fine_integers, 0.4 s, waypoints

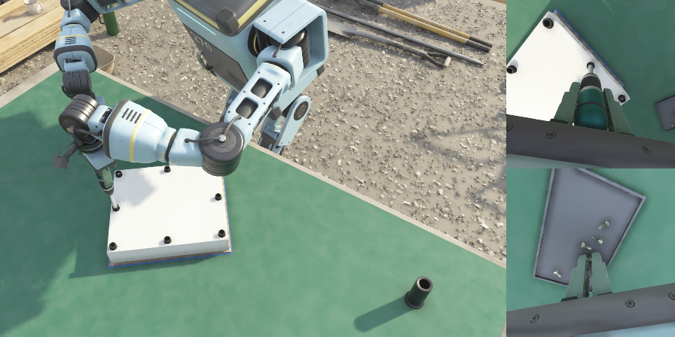R 446 -226 776, -1 -3 -100, 97 -25 0, 6. L 560 131 954, 1 0 -100, 0 -100 1, 31. Base. Camera 745 915 1819, -43 -49 -76, -76 65 0
44640,-22559,77636,24663,19157,-394,621,56042,13143,95434,31366,15,118,3109,0,0,0

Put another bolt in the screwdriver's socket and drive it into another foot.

44559,-22228,77638,24658,19163,-396,0,56048,13152,94878,31319,6,103,0,0,3,0
